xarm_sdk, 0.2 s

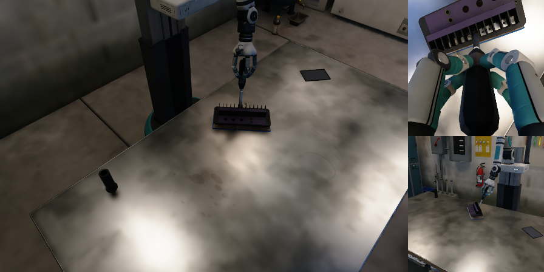R 525 -52 201, 26 -31 -92, -76 52 -39, 27, tips 0 -20 146, 20 -6 146, 13 19 146, -13 19 147, -19 -6 146. Base. Camera 1103 -917 973, -45 47 -76, 73 69 -1
arm.set_servo_cartesian([524.8, -52.5, 200.5, -157.1, -5.9, -126.6])
arm.set_gripper_position(148)
arm.move_thumb(0.0, -19.6, 146.4)
arm.move_index(20.3, -5.8, 146.3)
arm.move_middle(12.7, 18.7, 146.1)
arm.move_ring(-13.2, 18.7, 146.8)
arm.move_little(-19.4, -5.6, 145.5)
base.move(0.0, 0.0, 0.0)

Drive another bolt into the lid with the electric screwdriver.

arm.set_servo_cartesian([525.1, -53.1, 196.3, -157.3, -5.9, -126.6])
arm.set_gripper_position(65)
arm.move_thumb(2.0, -4.7, 138.4)
arm.move_index(-8.6, 13.2, 123.4)
arm.move_middle(-8.2, -8.3, 123.1)
arm.move_ring(14.7, -5.4, 121.8)
arm.move_little(3.6, -1.6, 131.5)
